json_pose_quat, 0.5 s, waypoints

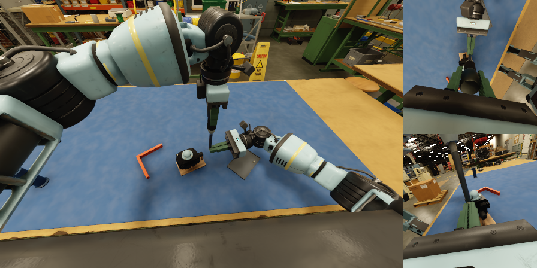R 477 -72 882, -14 98 -12, 99 14 0, 2. L 476 -61 1063, 0 -1 -100, -100 0 0, 35. Base. Head -4 50. Camera 175 -5 1342, 64 -5 -77, -7 -100 0
{"right": {"position": [0.477, -0.072, 0.882], "rotation": [0.501, -0.492, -0.565, -0.433], "gripper": 0.002}, "left": {"position": [0.476, -0.061, 1.063], "rotation": [0.003, 0.708, -0.706, 0.003], "gripper": 0.035}, "base": [0.000, 0.000, 0.000], "head": [-0.071, 0.872]}

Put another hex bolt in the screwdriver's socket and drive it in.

{"right": {"position": [0.477, -0.071, 0.885], "rotation": [0.504, -0.490, -0.563, -0.435], "gripper": 0.000}, "left": {"position": [0.476, -0.062, 1.057], "rotation": [0.004, 0.708, -0.706, 0.002], "gripper": 0.000}}
